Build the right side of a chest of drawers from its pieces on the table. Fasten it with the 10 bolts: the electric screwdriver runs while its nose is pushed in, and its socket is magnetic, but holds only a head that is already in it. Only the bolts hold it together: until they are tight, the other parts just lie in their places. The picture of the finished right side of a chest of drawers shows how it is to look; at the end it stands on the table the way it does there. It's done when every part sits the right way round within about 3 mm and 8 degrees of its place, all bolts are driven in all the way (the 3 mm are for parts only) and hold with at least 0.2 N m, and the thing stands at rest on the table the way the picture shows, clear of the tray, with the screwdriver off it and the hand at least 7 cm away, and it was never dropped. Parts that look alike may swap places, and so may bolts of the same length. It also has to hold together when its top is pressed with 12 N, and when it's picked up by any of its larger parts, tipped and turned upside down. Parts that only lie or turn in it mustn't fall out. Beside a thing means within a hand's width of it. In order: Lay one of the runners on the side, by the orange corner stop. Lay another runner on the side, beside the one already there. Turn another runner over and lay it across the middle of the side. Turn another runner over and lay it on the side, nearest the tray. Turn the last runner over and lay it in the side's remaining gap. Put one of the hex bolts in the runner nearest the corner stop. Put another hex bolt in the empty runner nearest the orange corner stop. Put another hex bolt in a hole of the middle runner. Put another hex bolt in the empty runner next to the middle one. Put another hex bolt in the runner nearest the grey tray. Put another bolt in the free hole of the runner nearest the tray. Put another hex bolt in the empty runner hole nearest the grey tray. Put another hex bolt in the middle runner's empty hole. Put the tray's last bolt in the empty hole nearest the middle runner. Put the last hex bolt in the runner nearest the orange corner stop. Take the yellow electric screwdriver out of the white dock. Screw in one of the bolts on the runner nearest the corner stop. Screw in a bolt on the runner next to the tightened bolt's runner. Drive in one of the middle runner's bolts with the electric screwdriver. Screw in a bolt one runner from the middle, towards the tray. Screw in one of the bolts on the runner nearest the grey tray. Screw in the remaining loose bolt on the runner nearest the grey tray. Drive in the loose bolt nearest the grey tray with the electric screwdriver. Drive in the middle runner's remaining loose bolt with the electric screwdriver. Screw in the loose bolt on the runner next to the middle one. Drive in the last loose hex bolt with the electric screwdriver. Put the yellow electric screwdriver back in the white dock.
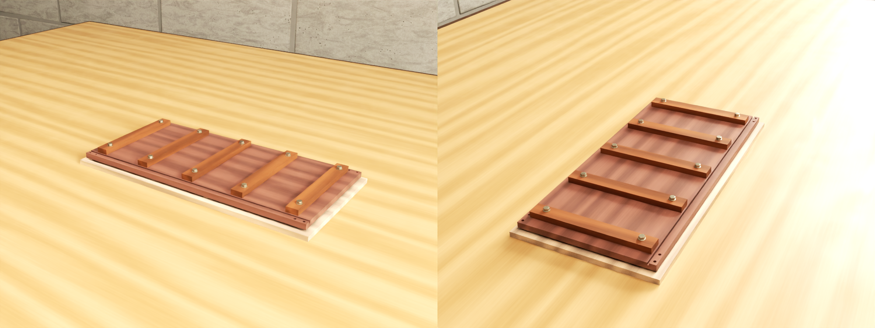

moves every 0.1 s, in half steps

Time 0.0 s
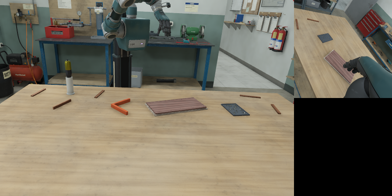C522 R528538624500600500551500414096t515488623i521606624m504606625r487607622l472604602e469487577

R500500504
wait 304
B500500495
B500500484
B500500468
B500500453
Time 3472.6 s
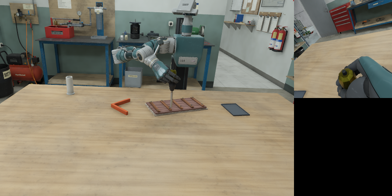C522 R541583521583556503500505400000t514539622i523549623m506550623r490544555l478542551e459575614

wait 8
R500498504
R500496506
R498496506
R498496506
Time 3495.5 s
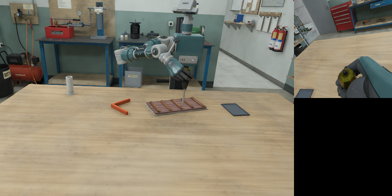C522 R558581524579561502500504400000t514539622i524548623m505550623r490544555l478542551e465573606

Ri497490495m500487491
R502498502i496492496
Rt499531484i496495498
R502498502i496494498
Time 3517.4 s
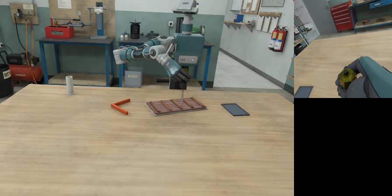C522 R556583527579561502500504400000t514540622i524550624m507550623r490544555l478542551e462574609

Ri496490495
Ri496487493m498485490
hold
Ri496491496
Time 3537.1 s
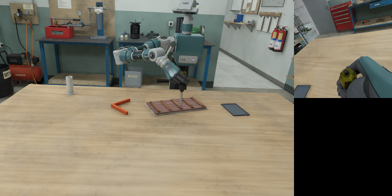C522 R555586527579562502500503400000t514539622i521549623m506550623r490544555l478542551e462575610

R504508504i498484492
Ri497489495
Ri497490496
Ri497488494
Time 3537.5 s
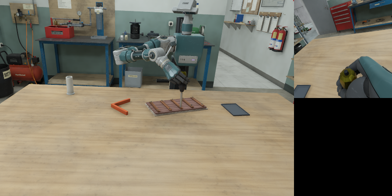C522 R555586527579562502499504400000t515539622i522549624m506550623r490544555l478542551e462575610

Ri497486493
Ri496491496
Ri497498500
Ri497493497
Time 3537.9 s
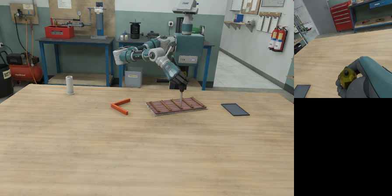C522 R555586527579562502499504400000t515539622i523548623m506550623r490544555l478542551e462575610

Ri496488494
R502506504
R502508504i497487493
Rt499530485i499480489
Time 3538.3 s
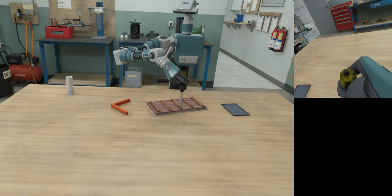C522 R555586527579562502500503400000t514539622i518550624m506550623r490544555l478542551e462575610

Rm499486490
hold
Ri498487494
Ri497489495
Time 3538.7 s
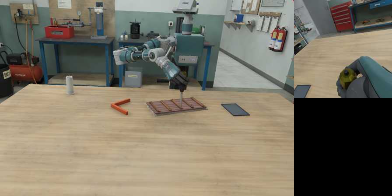C522 R555587527579561502500503400000t514539622i522548623m505550623r490544555l478542551e462575611

hold
hold
Ri496497499
Ri497498499
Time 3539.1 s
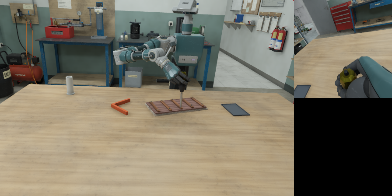C522 R555587527579561502500503400000t514539622i524548623m505550624r490544555l478542551e462575611

Ri496495498
Ri496489494m499486490
Ri496488494
R502506504i497487493
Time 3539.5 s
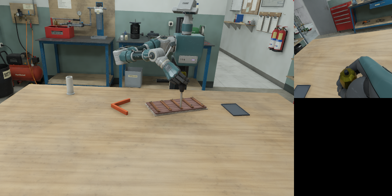C522 R555587527579562502500503400000t514540622i521549623m507550623r490544555l478542551e462575611

R506500504502500502500i497486493m498485490
R510494503502500504500i498485492m498485489
R522496503503500512500i498486493
R532500504501500520500i497493497
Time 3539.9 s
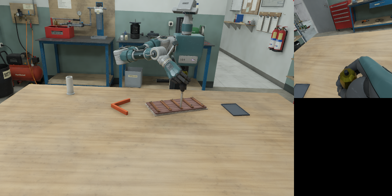C522 R557586527575566502499504400000t514539622i522547622m506550623r490544555l478542551e463574609

R540502503500500526500i497491497m499485490
R540504505500500526500i497489495
R538506503500500526500i497487494
R536508504502500528500i498482490m499486490
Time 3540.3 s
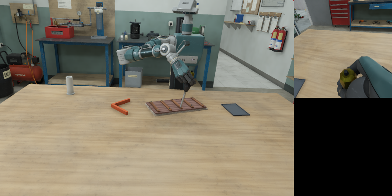C522 R564588527562578502499503400000t514539622i521550624m505550624r490544555l478542551e469572601

R536508502502502528500t498530485i499480490m500486491
R536508502502502528500t499530485i497489495m499485490
R534504502500500526500e538476463
R530494502499500522500i497488494
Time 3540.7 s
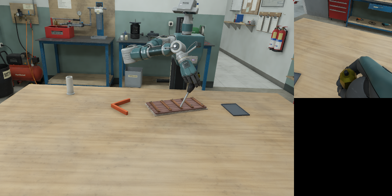C522 R570590527547588502498504400000t514539622i522549623m506550624r490544555l478542551e476568593

R520472503500500506500i497486493
R510458505501500490500i497488494
R504454506500500474500i497497499m498484489
R505464508500500466500
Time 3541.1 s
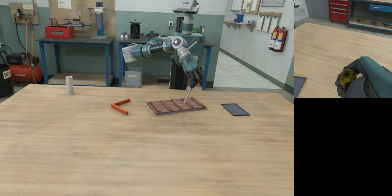C522 R572583528555584503498505400000t514539622i524548623m506550624r490544555l478542551e478566591

R505476508501500460500i497495498
R505484508501500460500i496490495
R505496508500500468500i496489495
R505504508498500476500i497489495e481522521
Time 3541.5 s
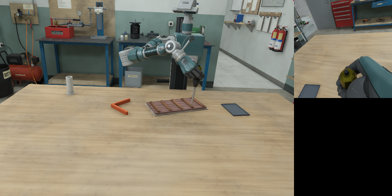C522 R573580529574568503499505400000t514539622i522549623m506550623r490544555l478542551e473573597

Ri497487494
Rm498485489
R502494502500500500500i497493497
Ri497498499m498484489
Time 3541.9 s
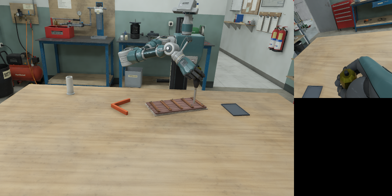C522 R574581529576565503499505400000t514539622i525547623m506550623r490544555l478542551e472574598

R500498502i497497499
Ri496492497m498485490
Ri496489495
hold
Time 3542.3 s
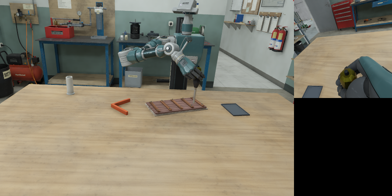C522 R573581529576564503499505400000t514540622i523549624m507550623r490544555l478542551e471574598

Ri496487494
Ri497489494m498484489
Ri497486493
Ri498482491m498485490
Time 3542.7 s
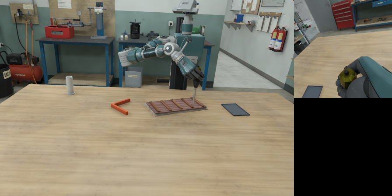C522 R573581529576565503499505400000t514539622i524547623m506550623r490544555l478542551e471574598

Ri497491496
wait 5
Rm498485489
hold
hold
hold
hold
Rt500530485
hold
Rm498484489
hold
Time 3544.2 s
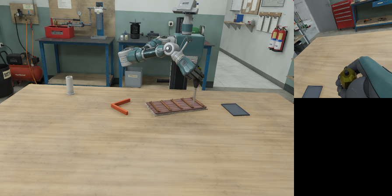C522 R573581529576565503499505400000t514539622i524548623m506550623r490544555l478542551e471574598

hold
Rm499485490
hold
hold
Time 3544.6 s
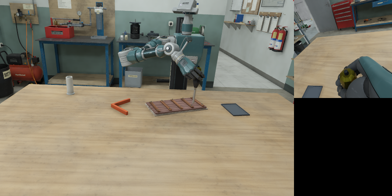C522 R573581529576565503499505400000t514539622i524548623m505550624r490544555l478542551e471574598

Rm499486490
hold
Rm499485490
Rm498484489
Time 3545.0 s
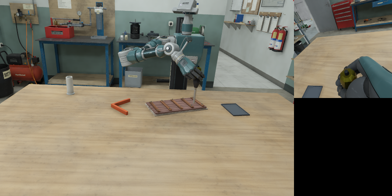C522 R573581529576565503499505400000t514540622i524548623m507550623r490544555l478542551e471574598

hold
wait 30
R502500504
R500500506
R499502508
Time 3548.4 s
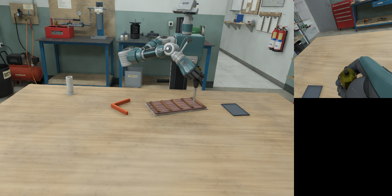C522 R574581530576565503499505400000t514540622i524548623m506550623r490544555l478542551e471574598

R497502508
R497504508
R499502508
R499502510
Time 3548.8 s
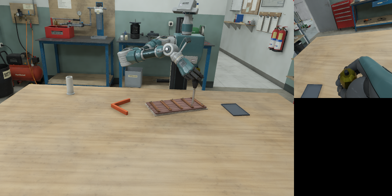C522 R573582531576565503499505400000t514540622i524548623m506550623r490544555l478542551e470574600

R499502510
R497502510
R499500508
R500500506
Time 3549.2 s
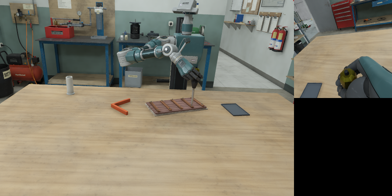C522 R572583532576565503499505400000t514540622i524548623m506550623r490544555l478542551e469575601

hold
hold
hold
hold
Ri497491496
hold
hold
hold
hold
hold
hold
hold
hold
Rt501530484
hold
hold
Rt500530485
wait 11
R500498502
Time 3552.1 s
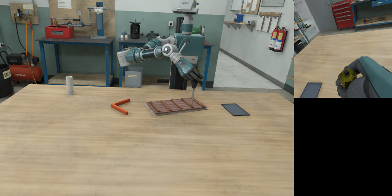C522 R572583533576565503499505400000t515540622i524548623m506550623r490544555l478542551e469575601

R498500502
hold
R498502502
hold
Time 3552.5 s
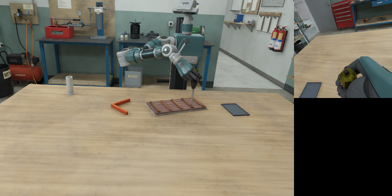C522 R571584533576565503499505400000t515540622i524548623m506550623r490544555l478542551e469575601

R502502504
hold
R502502502
R502502502
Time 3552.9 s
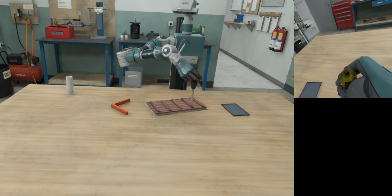C522 R571584533576565503499505400000t515540622i524548623m506550623r490544555l478542551e469575602

R502502502
R502504502
hold
hold
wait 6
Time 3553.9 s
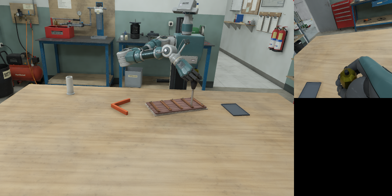C522 R571584533576565503499505400000t515540622i524548623m506550623r490544555l478542551e469575601

hold
hold
hold
hold
hold
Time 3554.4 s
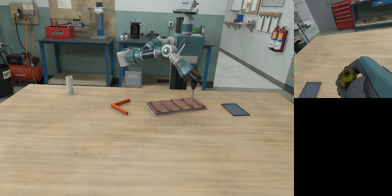C522 R571584533576565503499505400000t515540622i524548623m506550623r490544555l478542551e469575601

hold
hold
hold
hold
